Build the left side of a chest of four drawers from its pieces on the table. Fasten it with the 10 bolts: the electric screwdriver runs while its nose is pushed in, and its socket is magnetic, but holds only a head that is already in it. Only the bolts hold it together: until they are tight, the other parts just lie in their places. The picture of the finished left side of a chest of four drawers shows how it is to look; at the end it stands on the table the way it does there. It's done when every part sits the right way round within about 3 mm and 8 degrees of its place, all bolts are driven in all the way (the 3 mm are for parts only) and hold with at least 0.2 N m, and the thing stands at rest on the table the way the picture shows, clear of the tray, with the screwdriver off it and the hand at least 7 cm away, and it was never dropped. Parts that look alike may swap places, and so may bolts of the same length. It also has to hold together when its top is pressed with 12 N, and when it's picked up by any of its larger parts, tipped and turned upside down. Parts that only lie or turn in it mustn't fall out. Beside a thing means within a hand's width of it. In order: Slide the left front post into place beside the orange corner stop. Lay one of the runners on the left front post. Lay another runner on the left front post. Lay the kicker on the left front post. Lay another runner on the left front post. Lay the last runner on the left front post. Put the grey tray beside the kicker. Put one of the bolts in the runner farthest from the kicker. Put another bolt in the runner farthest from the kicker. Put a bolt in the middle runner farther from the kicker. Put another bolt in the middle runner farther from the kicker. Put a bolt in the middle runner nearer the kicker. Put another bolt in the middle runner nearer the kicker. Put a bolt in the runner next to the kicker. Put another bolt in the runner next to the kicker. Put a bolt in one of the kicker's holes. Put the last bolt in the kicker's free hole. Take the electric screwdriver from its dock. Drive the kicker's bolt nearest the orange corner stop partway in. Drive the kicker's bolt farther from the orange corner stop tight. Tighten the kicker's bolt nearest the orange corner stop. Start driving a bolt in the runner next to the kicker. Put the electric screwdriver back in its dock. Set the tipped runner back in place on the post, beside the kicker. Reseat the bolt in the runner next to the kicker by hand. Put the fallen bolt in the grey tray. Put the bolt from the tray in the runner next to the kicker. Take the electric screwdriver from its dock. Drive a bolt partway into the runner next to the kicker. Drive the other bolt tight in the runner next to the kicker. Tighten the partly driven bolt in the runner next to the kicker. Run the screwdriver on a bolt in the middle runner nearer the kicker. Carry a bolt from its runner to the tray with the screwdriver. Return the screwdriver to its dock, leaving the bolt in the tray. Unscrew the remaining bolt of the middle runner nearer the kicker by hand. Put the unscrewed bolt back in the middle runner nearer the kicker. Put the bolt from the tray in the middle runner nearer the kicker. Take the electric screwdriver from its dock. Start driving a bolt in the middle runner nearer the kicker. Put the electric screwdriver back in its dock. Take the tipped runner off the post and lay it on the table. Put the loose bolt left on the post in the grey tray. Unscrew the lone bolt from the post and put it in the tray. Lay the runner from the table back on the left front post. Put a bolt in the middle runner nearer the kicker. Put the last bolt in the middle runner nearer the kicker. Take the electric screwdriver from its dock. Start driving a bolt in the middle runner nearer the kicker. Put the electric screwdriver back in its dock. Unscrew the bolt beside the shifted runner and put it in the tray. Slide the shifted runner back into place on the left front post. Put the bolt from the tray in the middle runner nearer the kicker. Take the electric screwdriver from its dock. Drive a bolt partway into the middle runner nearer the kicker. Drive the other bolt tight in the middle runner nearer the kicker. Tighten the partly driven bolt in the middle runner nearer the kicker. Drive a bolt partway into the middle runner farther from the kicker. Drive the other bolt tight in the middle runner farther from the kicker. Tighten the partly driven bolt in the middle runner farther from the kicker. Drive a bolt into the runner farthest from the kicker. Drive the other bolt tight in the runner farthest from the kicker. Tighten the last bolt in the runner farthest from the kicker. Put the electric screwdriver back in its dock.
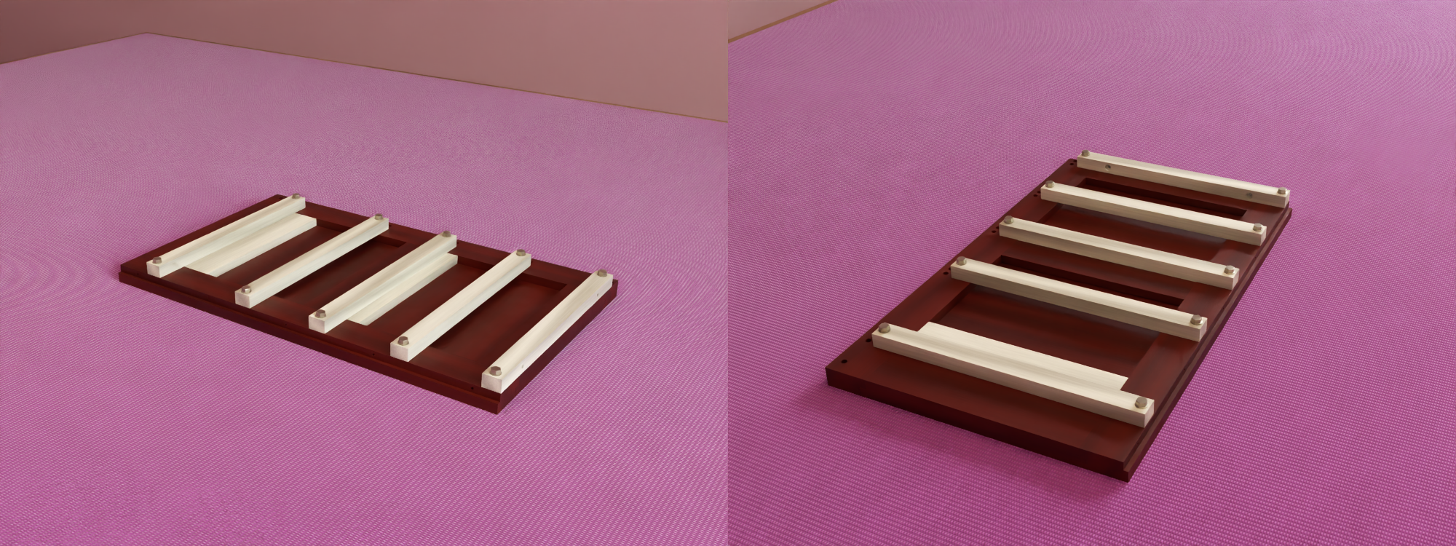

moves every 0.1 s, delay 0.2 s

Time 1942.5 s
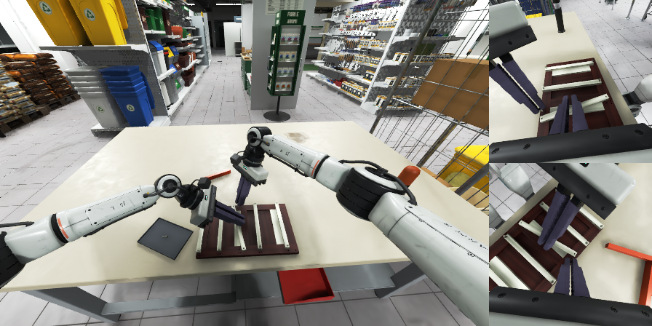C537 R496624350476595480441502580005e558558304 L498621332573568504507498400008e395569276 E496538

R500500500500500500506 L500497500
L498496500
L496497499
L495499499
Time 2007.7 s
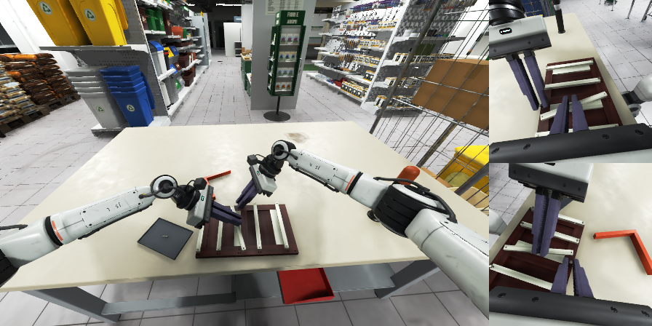C537 R495626350446584490483501598012e580565299 L496621332574567504507499400008e394569275 E496538

R501500500499519501500
R501501500499518500500
R500501500500518500500
R499500500500519500500
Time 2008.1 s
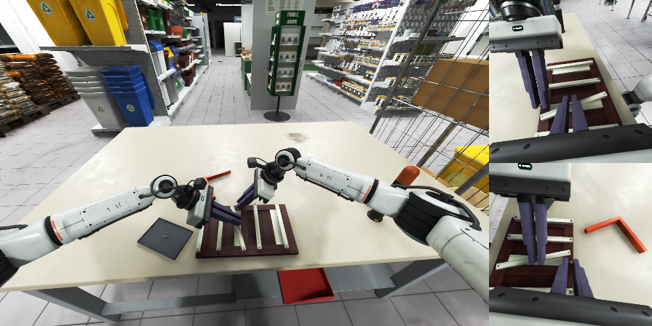C537 R495626349445583505511501599012e588566296 L496621332574567504507499400008e394569275 E496538

R500500500500519500500
R500501500500519500500
R500501500499519500500
R500500500499518500500
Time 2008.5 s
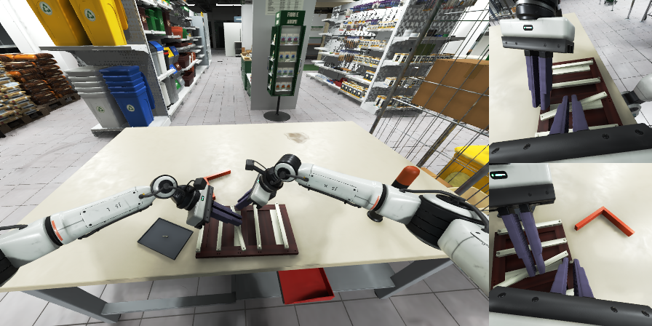C537 R495626349449583520538501593012e592566295 L496621332574567504507499400008e394569275 E496538

R500500500500511500500
R500501500500504500500
hold
hold
